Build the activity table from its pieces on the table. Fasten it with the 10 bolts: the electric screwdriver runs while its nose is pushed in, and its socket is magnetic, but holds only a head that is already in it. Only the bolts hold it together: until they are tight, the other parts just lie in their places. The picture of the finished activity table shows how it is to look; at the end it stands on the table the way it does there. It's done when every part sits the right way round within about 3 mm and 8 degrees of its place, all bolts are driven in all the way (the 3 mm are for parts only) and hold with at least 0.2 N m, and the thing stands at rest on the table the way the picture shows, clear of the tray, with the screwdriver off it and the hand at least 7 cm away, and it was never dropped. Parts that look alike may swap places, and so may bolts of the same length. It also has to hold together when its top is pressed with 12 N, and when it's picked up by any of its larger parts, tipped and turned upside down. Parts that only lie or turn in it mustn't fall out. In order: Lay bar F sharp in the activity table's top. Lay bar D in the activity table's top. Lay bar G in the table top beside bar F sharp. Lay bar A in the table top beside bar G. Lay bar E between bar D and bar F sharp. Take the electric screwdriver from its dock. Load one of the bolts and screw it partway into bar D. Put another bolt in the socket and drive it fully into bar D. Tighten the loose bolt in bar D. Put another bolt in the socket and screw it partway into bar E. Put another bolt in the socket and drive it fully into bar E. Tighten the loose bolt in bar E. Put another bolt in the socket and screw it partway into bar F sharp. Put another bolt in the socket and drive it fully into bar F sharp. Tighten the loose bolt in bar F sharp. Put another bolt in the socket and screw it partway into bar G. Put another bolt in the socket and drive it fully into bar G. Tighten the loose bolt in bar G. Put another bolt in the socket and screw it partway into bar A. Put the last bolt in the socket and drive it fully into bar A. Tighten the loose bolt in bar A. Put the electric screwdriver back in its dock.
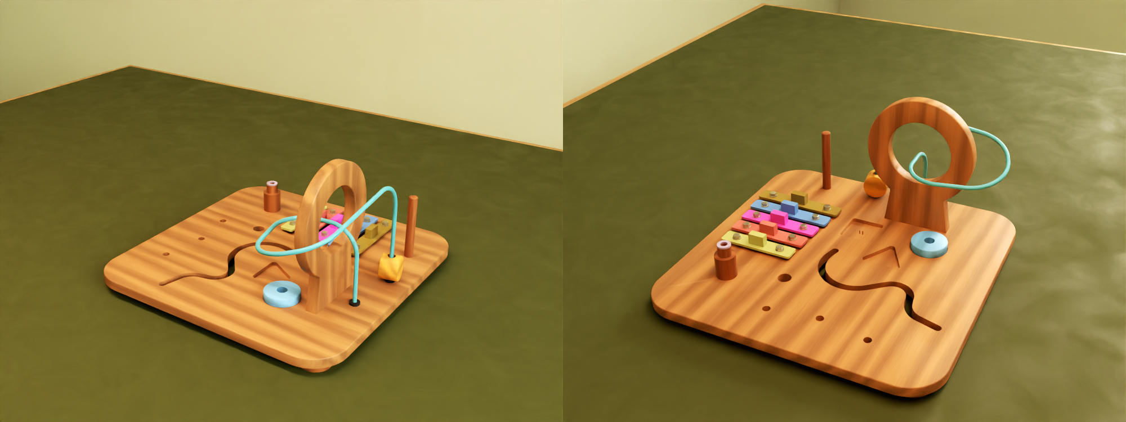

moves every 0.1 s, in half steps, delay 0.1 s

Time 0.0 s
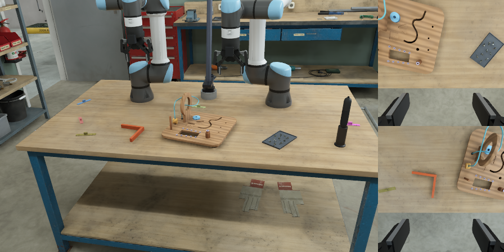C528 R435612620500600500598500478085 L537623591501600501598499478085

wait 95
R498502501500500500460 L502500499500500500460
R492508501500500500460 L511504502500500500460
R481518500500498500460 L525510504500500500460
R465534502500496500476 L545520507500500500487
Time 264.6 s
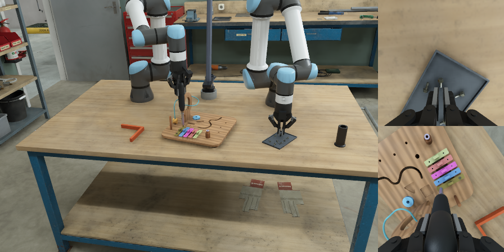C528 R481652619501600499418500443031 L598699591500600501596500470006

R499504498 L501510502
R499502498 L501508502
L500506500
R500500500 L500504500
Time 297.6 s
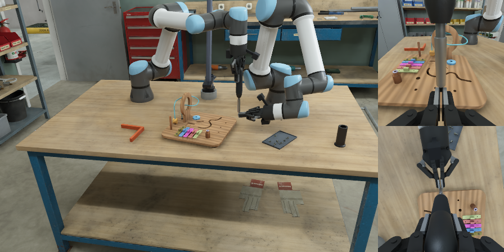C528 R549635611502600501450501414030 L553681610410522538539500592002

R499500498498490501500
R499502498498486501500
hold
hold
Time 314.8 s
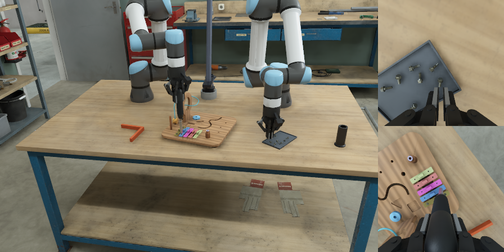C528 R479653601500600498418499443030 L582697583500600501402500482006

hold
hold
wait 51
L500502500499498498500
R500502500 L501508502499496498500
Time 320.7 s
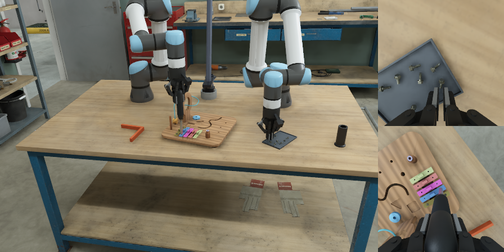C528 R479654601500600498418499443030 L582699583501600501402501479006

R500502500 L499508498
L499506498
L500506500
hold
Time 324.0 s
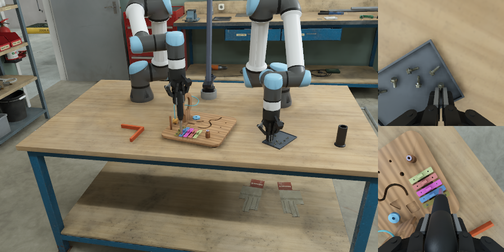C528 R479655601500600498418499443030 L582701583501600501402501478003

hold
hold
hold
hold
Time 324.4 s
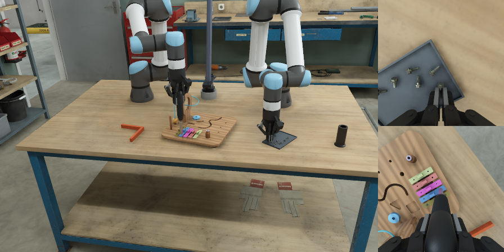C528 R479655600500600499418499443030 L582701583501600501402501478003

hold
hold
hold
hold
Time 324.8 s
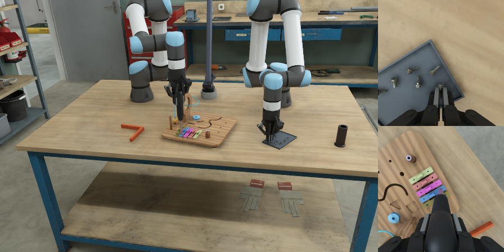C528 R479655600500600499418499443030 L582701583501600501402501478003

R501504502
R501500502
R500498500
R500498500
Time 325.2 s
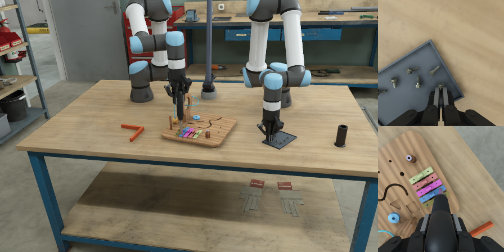C528 R479655601500600498418499443030 L582701583501600501402501478003

R502498499
hold
hold
R500498500
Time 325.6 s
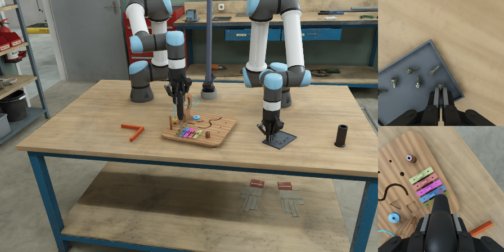C528 R479655601499600498418499443030 L582701583501600501402501478003

hold
hold
hold
hold
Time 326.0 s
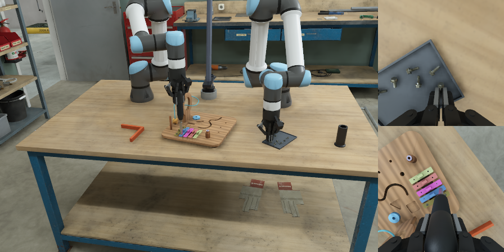C528 R479655601500600498418499443030 L582701583501600501402501478003

hold
R500496500 L500496500
R500490500499500498500 L500484500
R504480501499498498500 L500472500501496502500
R511468502499494498500 L499464503502484506500
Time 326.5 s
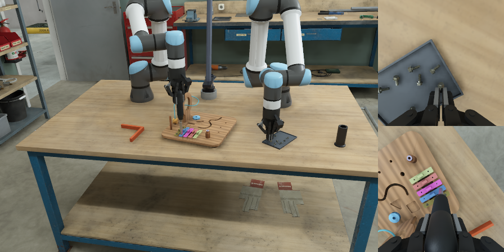C528 R479654601500600498418499443030 L582699583501600501402501478003

R523466504500484500500 L496466508505470509500
R543472508501470502500 L490480512509454514500
R565476508501456502500 L486492514512442517500
R583474511500446500500 L486496514517438517500
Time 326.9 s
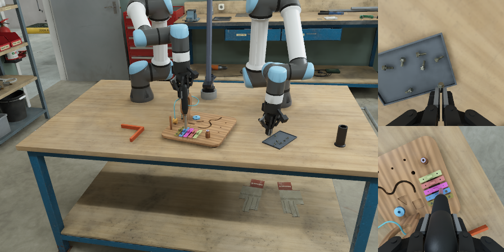C528 R489647602500600498432499426030 L580693585490599505416495447003

R594470513501438497500 L486494514519436517500
R599470515502434499500 L486494514520436514500
R599470515500434500500 L486494514522438513500
R600470513499434498500 L484496514524440515500
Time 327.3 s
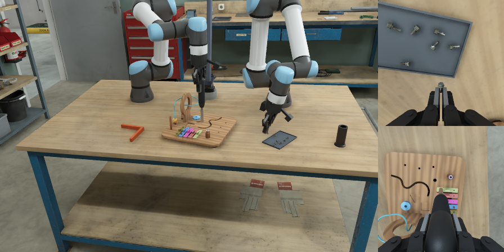C528 R507641605500600499469499405030 L577692588478597511446497416003

R598470513501434497500 L486496514526440514500
R599470515501434497500 L486496514530440513500
R595472515499438498500 L486494514531442510500
R586474514499442498500 L486494514535442509500
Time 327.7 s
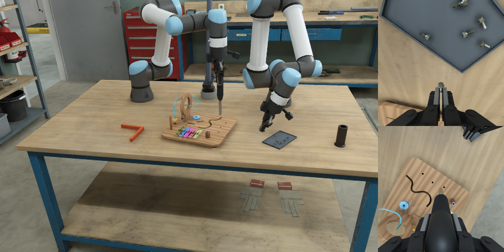C528 R529635608501600500518500402030 L574691591463592516488513402003

R574476510500450500500 L486494514537442508500
R560482508502460499500 L486496516537444508500
R549488506501468497500 L486496516539446507500
R536494504499476498500 L486494514543448508500
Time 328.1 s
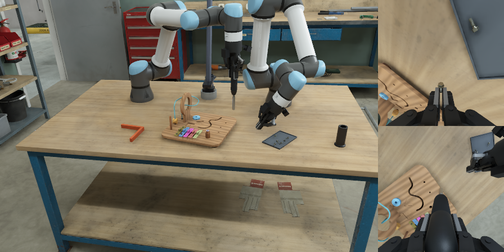C528 R545630610501600500554500416030 L571689594449583522533543416003

R523500504500484500500 L488492513545448507500
R514506503500490500500 L488492515546450505500
R509506501 L486494516546454505500
R504502501 L486494514548454504500
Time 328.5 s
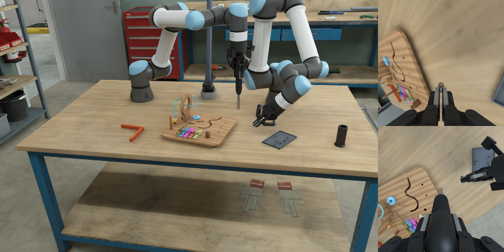C528 R549631611501600500561500421030 L568688597438574527555565447003

L486494514552456502500
L486494514554458502500
L488494513556460501500
L488494513556462501500
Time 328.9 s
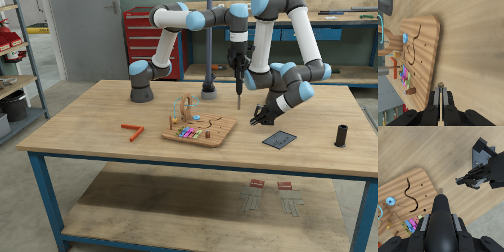C528 R549632611501600500561499421030 L565687600428562531564577496003

L486494516558464500500
L486494514557466499500
L488492513559468498500
L488494513561472499500
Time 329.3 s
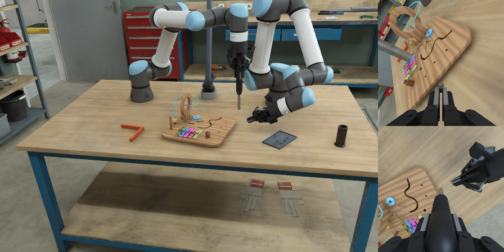C528 R549631611501600500561499421030 L562685603420549534560566545003

L486494514561472499500
L488494513561476499500
L488494515561478497500
L486494514561482497500
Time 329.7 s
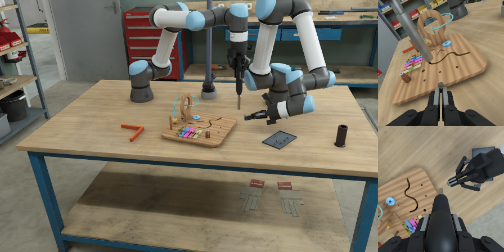C528 R549632611501600500561499421030 L559684606413534537548535581003

L482494515552486498500
L479492514540490498500
L481492511525494499500
L484494508513496500500
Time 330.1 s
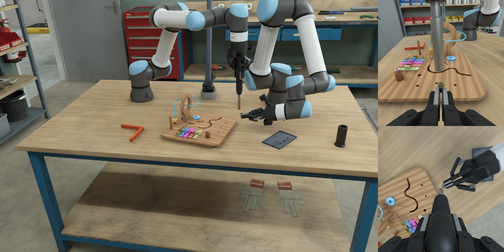C528 R549632611501600500561499421030 L555682610410522538540501592003

L488496507506498500500
L492498503
hold
L500500500
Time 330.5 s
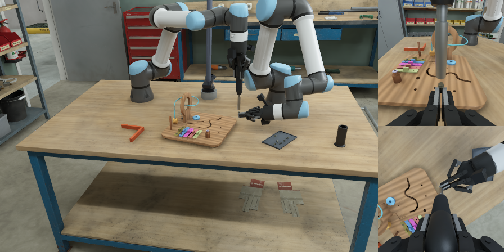C528 R549632611501600500561499421030 L553681610410521538539499592003

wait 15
R500500500
R500508500
R500512500
R500512500 L500498500
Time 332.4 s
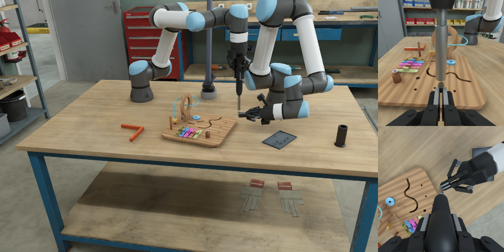C528 R549633611501600500561500421030 L553681610410521538539499592003

R500506500
R500504500
R500502500
R500502500
R500502500
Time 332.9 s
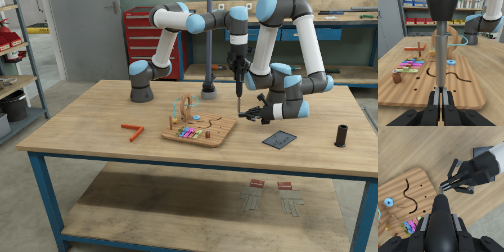C528 R549635611501600500561499421030 L553681610410521538539499592003

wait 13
R499502503
hold
R499500503
hold
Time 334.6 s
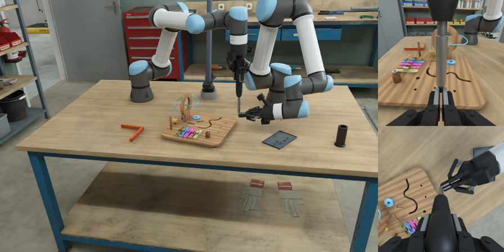C528 R549635611501600500561499421030 L553681610410521538539499592003

R500500500
R502502499500510500500
R501502497500526500500
R499502498500536500500
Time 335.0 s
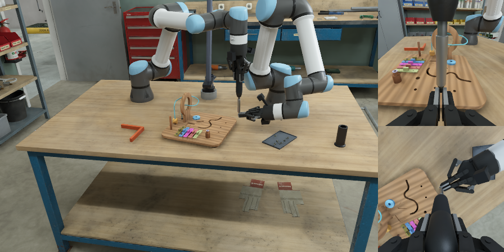C528 R549635611501600500556499417030 L553681610410521538539499592003

R499502498500540500500
R500502500500540500500
R498502501500538500500
R498502501500538500500
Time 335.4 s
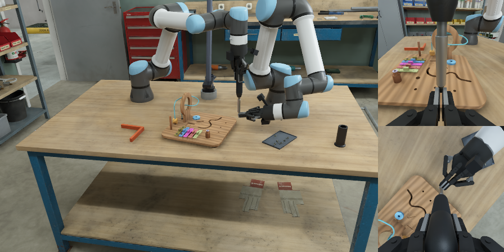C528 R549635611501600501530500405030 L553681610410522538539499592003

R500502500500540500500
R500502500500540500500
R501498502498540501500
R501498502498538501500
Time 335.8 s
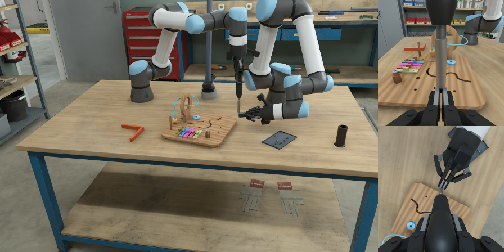C528 R549635611502600500496500400030 L553681610410521538539499592003

R500498500500538500500
R499498498500538500500
R500498500500538500500
R501498502500540500500
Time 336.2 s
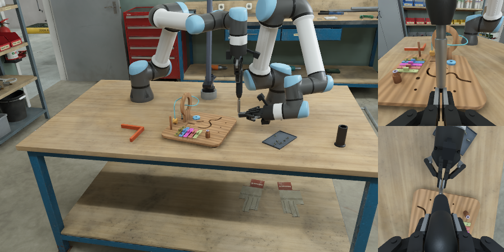C528 R549635611502600501472501404030 L553681610410521538539499592003

R500498500500540500500
R502500499498528501500
R500502500498512501500
R500502500498498501500
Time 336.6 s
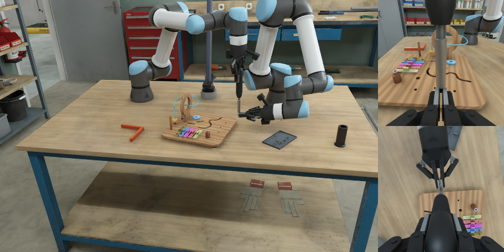C528 R549635611501600500450501414030 L553681610410521538539499592003

R499502498498488501500
R499502498498486501500
hold
hold
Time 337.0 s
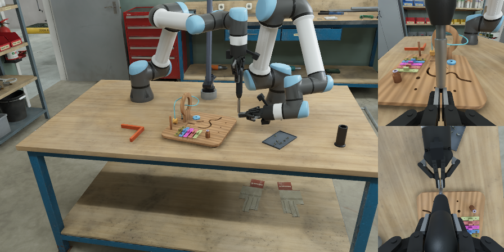C528 R549635611502600501455501410030 L553681610410522538539499592003

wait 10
L500500500500500500514
L500500500500500500506
hold
R501496502
